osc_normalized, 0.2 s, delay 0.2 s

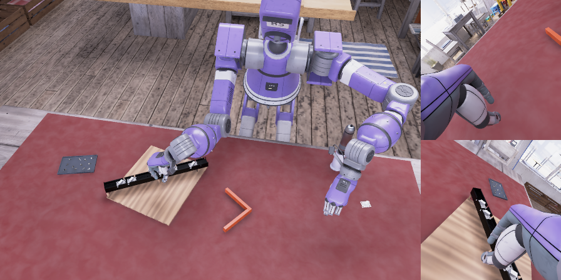R 577 -361 95, 0 0 -100, -25 -97 0, 9, tips 15 30 124, 15 64 125, 6 44 74, -10 40 66. L 605 241 108, 0 0 -100, -92 38 0, 9, tips 15 -29 125, 15 -64 126, 6 -43 74, -10 -40 66. Base. Camera 1332 -12 1082, -70 -15 -70, -20 98 -1

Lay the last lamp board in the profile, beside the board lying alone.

[0.000, 0.000, 0.000, 0.000, 0.000, 0.000, 0.82, 0.000, 0.000, 0.000, 0.000, 0.000, 0.000, 0.000, 0.000, 0.000, 0.000, 0.000, 0.000, -0.097, 0.147, -0.013, 0.000, -0.007, -0.355, 0.80, 0.000, 0.000, 0.000, 0.000, 0.000, 0.000, 0.000, 0.000, 0.000, 0.000, 0.000, 0.000, 0.000, 0.000, 0.000]
